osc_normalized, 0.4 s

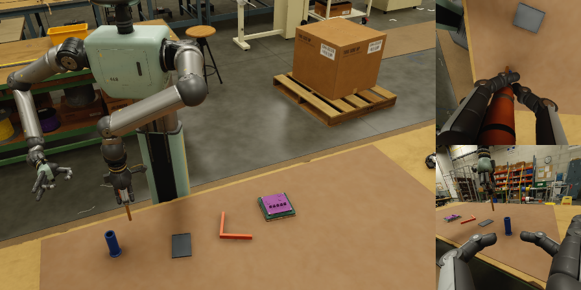R 396 -262 215, 57 82 -4, 82 -57 -1, 36, tips 0 -28 129, 23 103 129, 0 26 131, -23 103 129. L 510 69 270, -2 -4 -100, 88 47 -3, 21, tips 0 14 144, 23 9 141, 0 -25 150, -23 5 142. Base. Camera 1389 587 1190, -79 -15 -59, -15 99 -5

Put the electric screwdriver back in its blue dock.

[0.000, 0.000, 0.000, 0.000, 0.000, 0.000, 0.43, 0.000, 0.000, 0.000, 0.000, 0.000, 0.000, 0.000, 0.000, 0.000, 0.000, 0.000, 0.000, 0.251, -0.403, -0.029, -0.002, -0.007, -0.384, 0.91, 0.000, 0.000, 0.000, 0.000, 0.000, 0.000, 0.000, 0.000, 0.000, 0.000, 0.000, 0.000, 0.000, 0.000, 0.000]
